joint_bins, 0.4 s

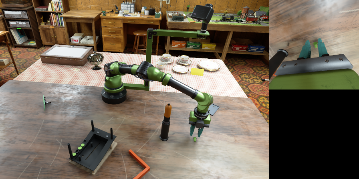R joints -42 65 39 52 -62 86 56, 308 489 794, -1 0 -100, 13 99 -1, 28. Camera 1036 231 1515, -83 -7 -55, -10 99 2

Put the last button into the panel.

127 131 127 125 128 127 128 75
